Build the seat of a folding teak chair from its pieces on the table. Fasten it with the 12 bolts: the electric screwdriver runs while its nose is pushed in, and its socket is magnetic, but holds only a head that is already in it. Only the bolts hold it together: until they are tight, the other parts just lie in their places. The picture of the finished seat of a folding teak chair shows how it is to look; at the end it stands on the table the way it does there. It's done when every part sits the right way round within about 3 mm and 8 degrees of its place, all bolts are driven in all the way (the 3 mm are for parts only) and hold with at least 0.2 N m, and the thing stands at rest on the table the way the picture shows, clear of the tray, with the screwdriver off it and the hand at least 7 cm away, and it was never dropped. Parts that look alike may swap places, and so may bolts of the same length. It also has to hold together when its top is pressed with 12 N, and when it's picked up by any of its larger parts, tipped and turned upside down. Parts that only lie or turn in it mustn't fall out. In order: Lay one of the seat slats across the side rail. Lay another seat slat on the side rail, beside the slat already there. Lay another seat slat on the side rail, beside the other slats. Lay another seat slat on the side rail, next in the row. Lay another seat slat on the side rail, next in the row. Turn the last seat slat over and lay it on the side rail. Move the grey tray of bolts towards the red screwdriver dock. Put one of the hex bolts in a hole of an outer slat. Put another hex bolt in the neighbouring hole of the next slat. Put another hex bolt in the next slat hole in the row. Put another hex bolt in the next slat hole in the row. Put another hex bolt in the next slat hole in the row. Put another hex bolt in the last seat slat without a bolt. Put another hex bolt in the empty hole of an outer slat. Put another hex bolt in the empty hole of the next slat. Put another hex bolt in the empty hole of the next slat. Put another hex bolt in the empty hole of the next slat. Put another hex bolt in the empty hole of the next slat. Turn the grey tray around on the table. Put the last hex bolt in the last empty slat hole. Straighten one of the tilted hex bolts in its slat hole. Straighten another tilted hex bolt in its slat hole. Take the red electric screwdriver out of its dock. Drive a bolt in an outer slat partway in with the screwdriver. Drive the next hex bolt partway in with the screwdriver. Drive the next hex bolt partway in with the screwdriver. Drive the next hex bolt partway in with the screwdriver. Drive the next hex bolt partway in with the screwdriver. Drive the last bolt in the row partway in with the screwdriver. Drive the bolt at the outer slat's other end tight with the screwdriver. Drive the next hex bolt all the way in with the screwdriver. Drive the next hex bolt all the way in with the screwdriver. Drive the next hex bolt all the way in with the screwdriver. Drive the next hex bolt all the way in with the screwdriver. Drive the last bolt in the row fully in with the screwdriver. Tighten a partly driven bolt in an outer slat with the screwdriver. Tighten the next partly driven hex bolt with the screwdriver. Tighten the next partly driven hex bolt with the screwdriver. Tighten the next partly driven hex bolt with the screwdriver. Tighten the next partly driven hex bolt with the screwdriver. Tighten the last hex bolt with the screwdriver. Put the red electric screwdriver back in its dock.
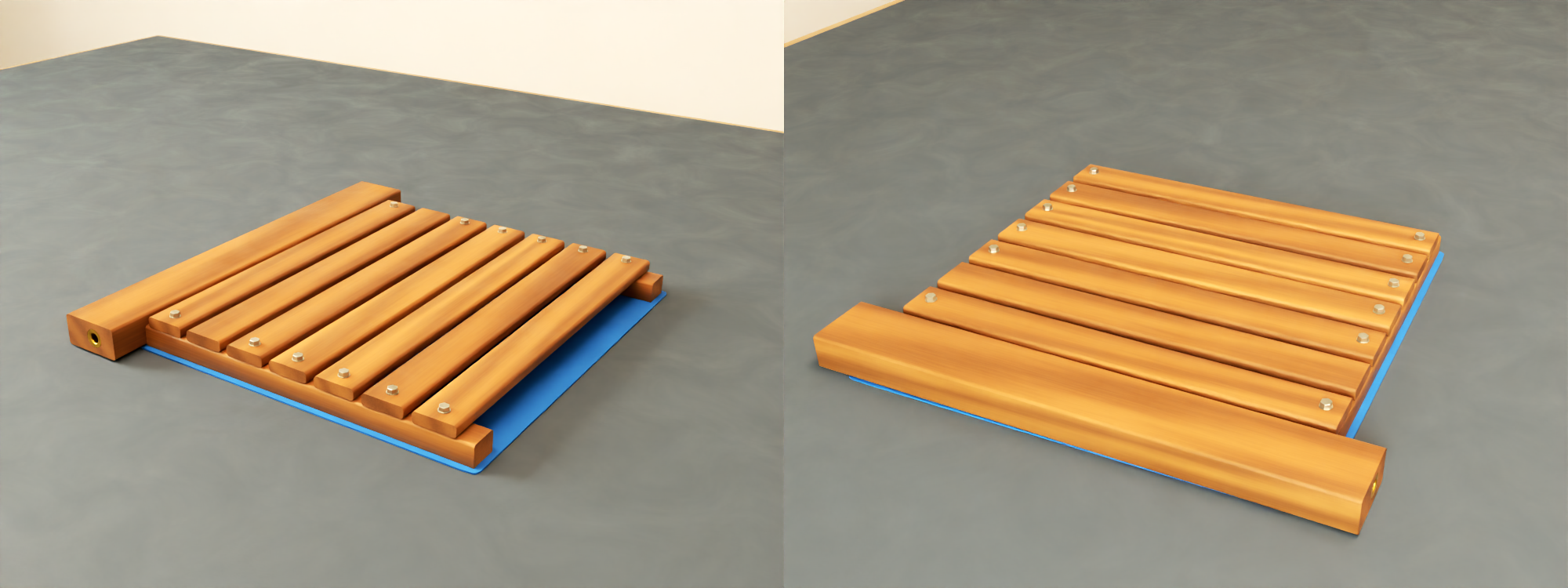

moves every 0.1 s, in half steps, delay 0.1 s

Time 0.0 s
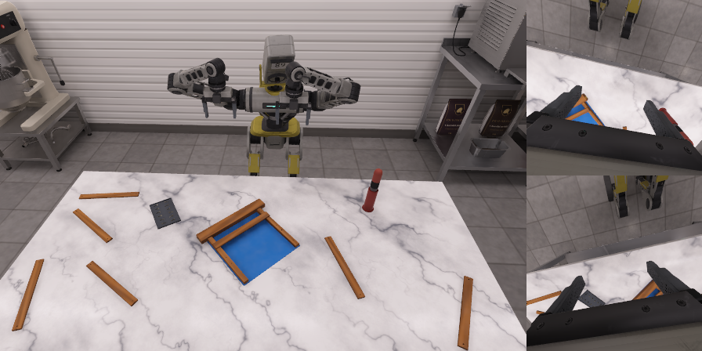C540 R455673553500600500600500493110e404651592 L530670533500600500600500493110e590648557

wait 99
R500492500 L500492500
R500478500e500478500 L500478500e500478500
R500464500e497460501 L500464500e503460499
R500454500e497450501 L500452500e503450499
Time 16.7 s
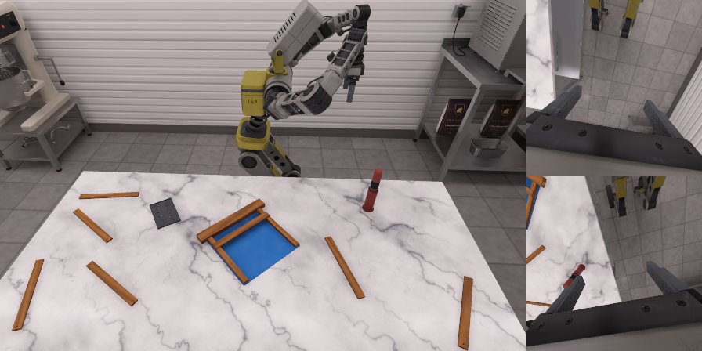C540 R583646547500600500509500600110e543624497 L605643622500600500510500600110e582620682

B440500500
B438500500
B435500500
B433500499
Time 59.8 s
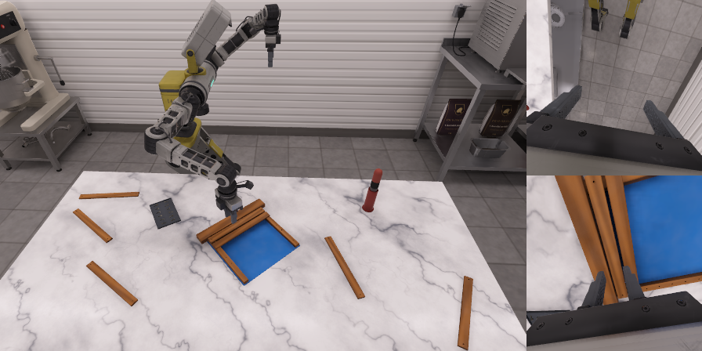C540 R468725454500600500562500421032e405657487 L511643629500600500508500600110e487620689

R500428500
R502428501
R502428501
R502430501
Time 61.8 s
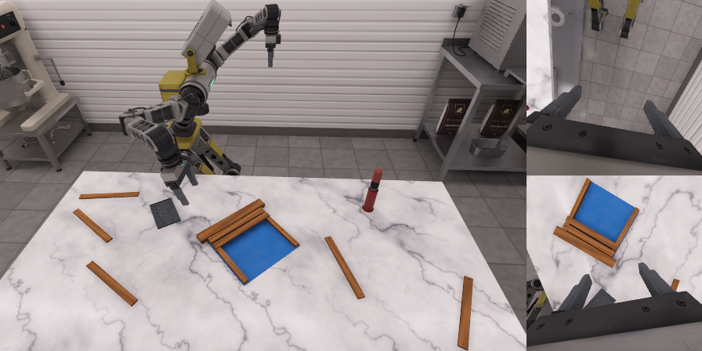C540 R438676436527596493479499402097e385644496 L511643629500600500508500600110e487620689

R424498449492562484500
R425500447490562483500
R423500446487562484500
R420498447484562487500
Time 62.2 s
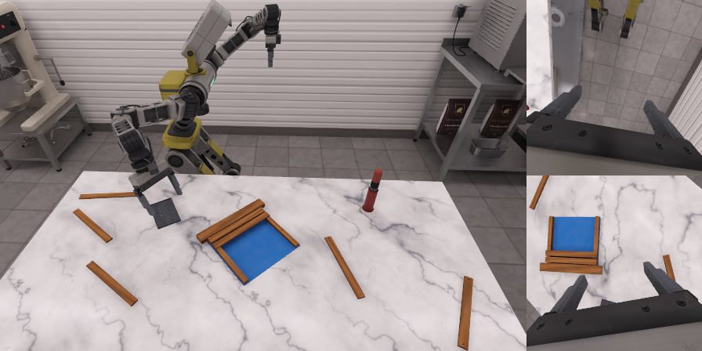C540 R421676425532591473435500424100e375645502 L511643629500600500508500600110e487620689

R417498448483564489500
R417498450482564490500
R415496449482562492500e482498518
R413496449481562494500
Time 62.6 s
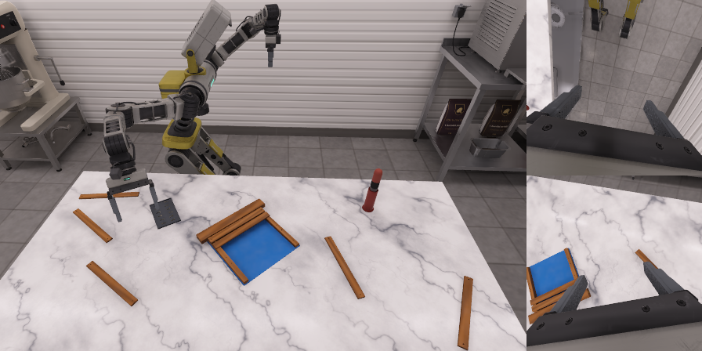C540 R403676413520583448407499463100e368644508 L511643629500600500508500600110e487620689

R410496450480564496500
R410496450478564500500
R410496452480562502500
R411498454481562505500
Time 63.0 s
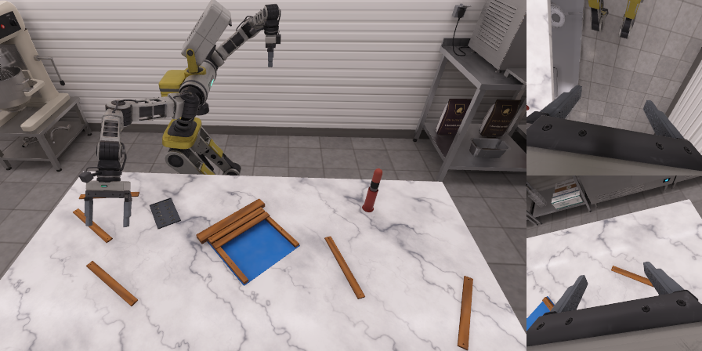C540 R383675402492574433401499511100e368642509 L511643629500600500508500600110e487620689

R412500457480562507500e542498466
R427510463484554506500
R448524474489540506500
R468536484491526505500
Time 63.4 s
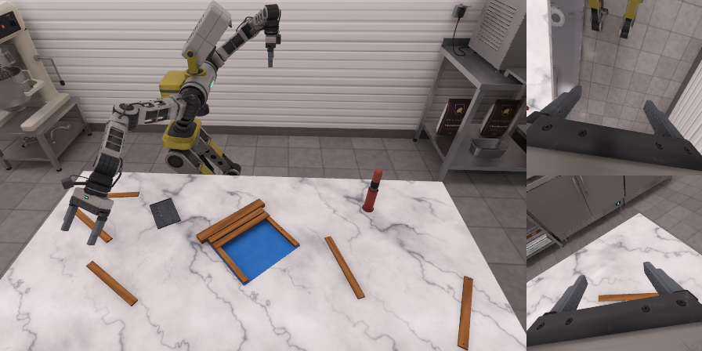C540 R365677394461565434414500551100e376642502 L511643629500600500508500600110e487621689

R484544491495514502500
R495548496
R499550497
R500550500
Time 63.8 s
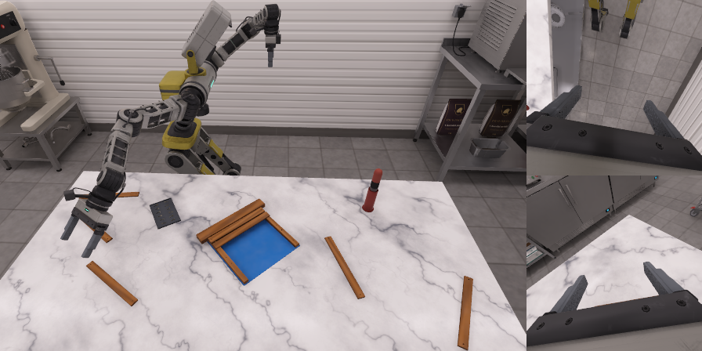C540 R362687392454562436419500559100e380645499 L511643629500600500508500600110e487621689

R500550500
R502548501
R502548501
R502548501
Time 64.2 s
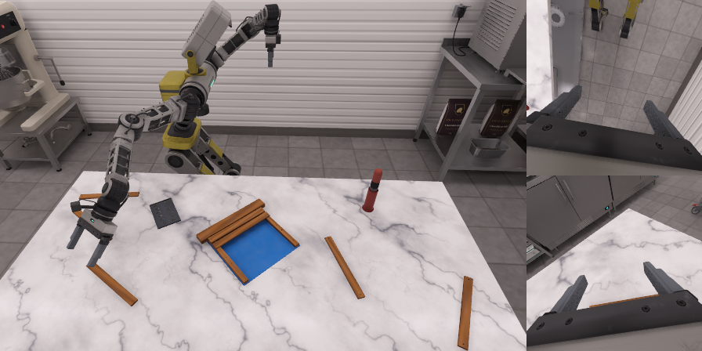C540 R362697392454562436419500558100e380649498 L511643629500600500508500600110e487621689

R501546503e500524496
R502546501
R502548501
R500550500
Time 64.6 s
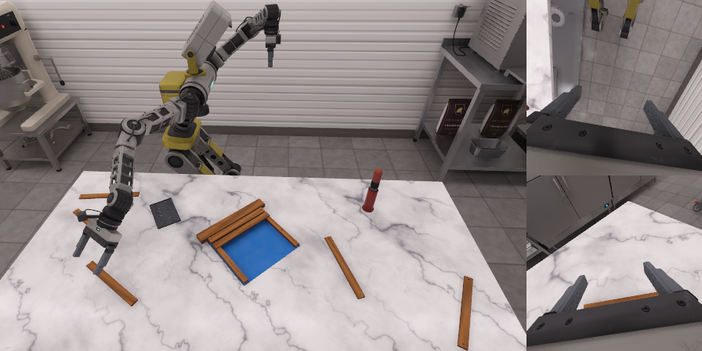C540 R362708392454562436419500558100e380654497 L511643629500600500508500600110e487621689

R497548501
R497548501
R497550501
R500550500
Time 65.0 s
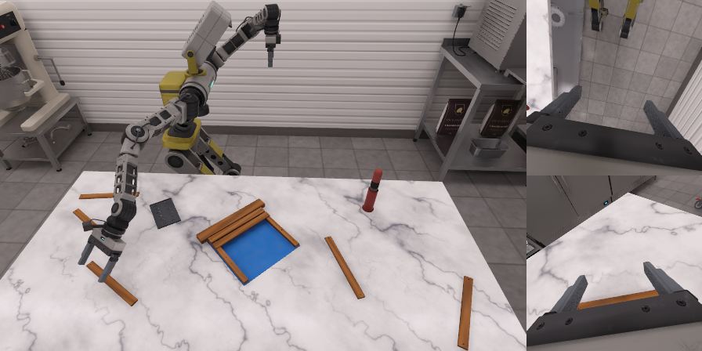C540 R361719392454562436419500558100e382659495 L511643629500600500508500600110e487621689

R502548501
R501544503
R502538501
R502524501
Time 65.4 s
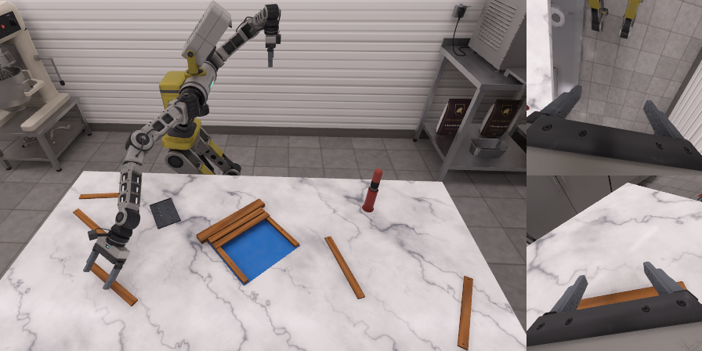C540 R362729392454562436419500558100e385665493 L511643629500600500508500600110e487621689

hold
R500502500
hold
hold
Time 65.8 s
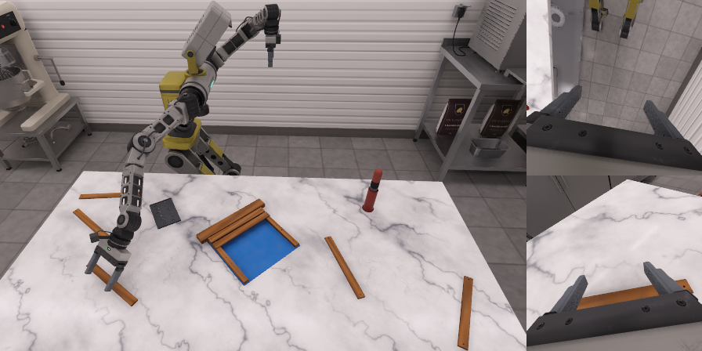C540 R362732392454562436419500558100e387667493 L511643629500600500508500600110e487621689

hold
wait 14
R500498500500500500496
R500484500
R500466500500500500496
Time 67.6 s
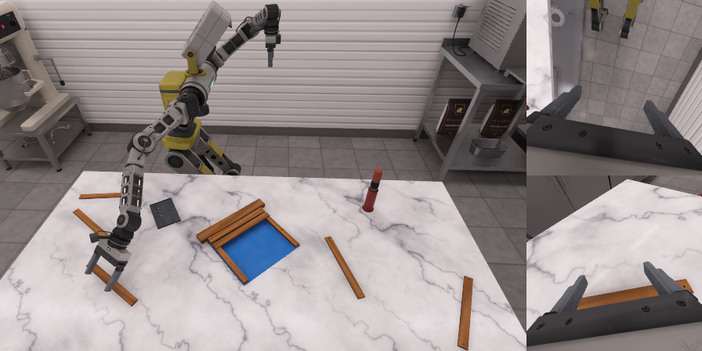C540 R362731392454562436419500558097e387667493 L511643629500600500508500600110e487621689

R499442502
R497422501500500500496e475458513
R501412498
R503418497500500500496
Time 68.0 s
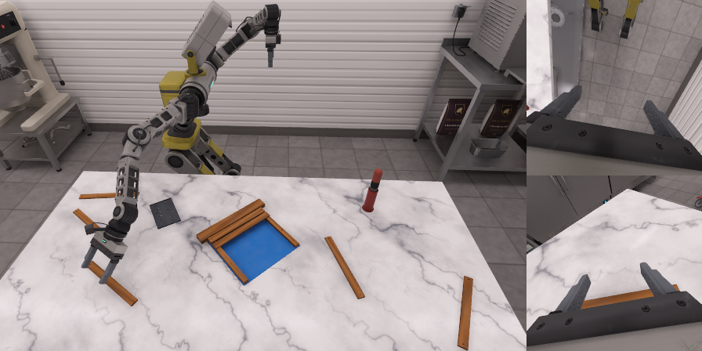C540 R362719392454562436419500559089e383659495 L511643629500600500508500600110e487621689

R503438497
R501460498500500500496
R498482499
R498496499500500500496
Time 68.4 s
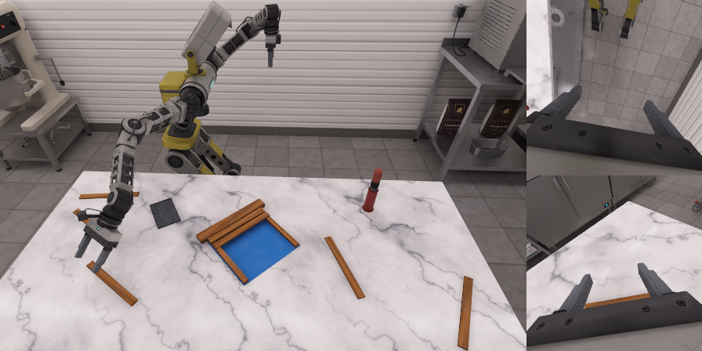C540 R362705392454562436419500558081e381653497 L511643629500600500508500600110e486621689

hold
R500500500500500500496
hold
R500500500500500500496
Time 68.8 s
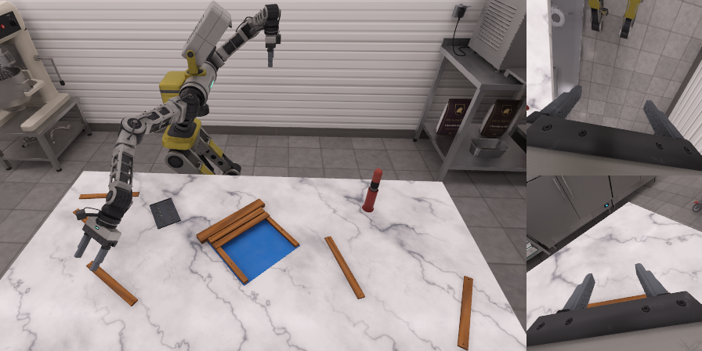C540 R362704392454562436419500558073e381653497 L511643629500600500508500600110e486621689

hold
R500500500500500500496
hold
R500500500500500500496
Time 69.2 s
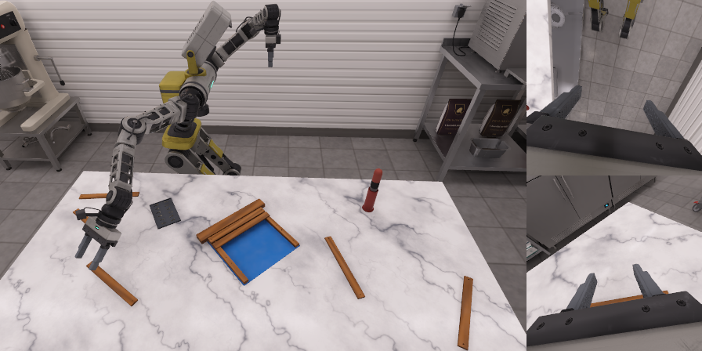C540 R362704392454562436419500558065e381653497 L511643629500600500508500600110e486621689

hold
R500500500500500500496
hold
R500500500500500500496
